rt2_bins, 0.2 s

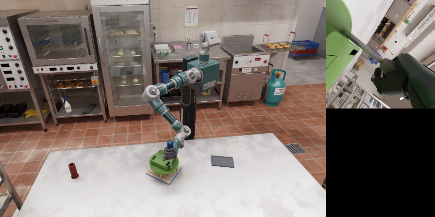R 360 -641 196, -30 -94 -13, 95 -28 -15, 0, tips 35 63 103, 20 36 70, 6 35 70, -9 31 65, -21 30 63. Base. Camera 1152 -1187 1069, -70 51 -50, 60 80 -2

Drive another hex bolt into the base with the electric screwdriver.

0 128 128 128 128 128 128 255 128 128 128 128 128 128 128 128 128 128 128 128 128 128 128 128 128 128
